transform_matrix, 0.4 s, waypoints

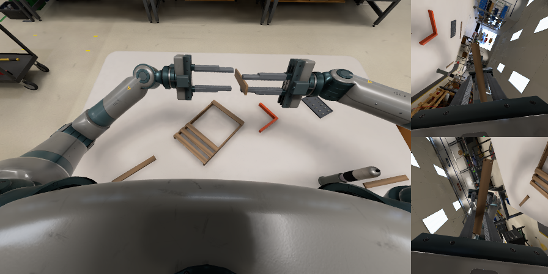R 444 -109 370, 1 100 0, -50 0 -87, 24. L 482 -64 347, -1 -100 0, 50 -1 87, 44. Base. Camera 115 1 703, 42 1 -91, 2 -100 0
right matrix: 0.867 -0.499 0.008 0.444 -0.009 0.000 1.000 -0.109 -0.499 -0.867 -0.005 0.370; gripper: 0.024
left matrix: 0.867 0.498 -0.010 0.482 -0.007 -0.007 -1.000 -0.064 -0.498 0.867 -0.003 0.347; gripper: 0.044
base: 0.000 0.000 0.000

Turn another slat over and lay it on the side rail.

right matrix: 0.865 -0.501 0.008 0.443 -0.007 0.004 1.000 -0.108 -0.501 -0.865 0.000 0.371; gripper: 0.014
left matrix: 0.866 0.499 -0.018 0.482 -0.014 -0.012 -1.000 -0.097 -0.499 0.866 -0.004 0.349
